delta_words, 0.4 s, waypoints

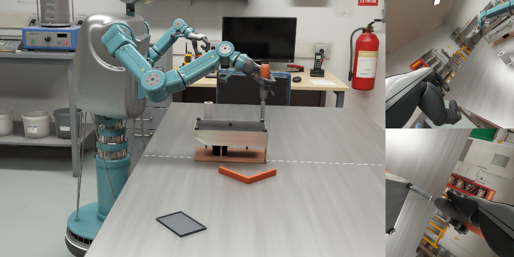R 279 321 1704, 35 43 -83, 90 11 43, 0, tips 65 97 79, 21 31 72, 6 30 68. L 65 311 2616, 33 91 -27, -70 42 57, 15, tips 17 -25 106, 17 -68 108, 7 -44 74. Base. Camera 1323, 0 26 96, 100 -2 0

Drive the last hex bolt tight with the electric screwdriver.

R down 3 tipaway 0t499500500i501501493m500505490 L right 0 open 1t500500500i500501500m500500499 B500500500
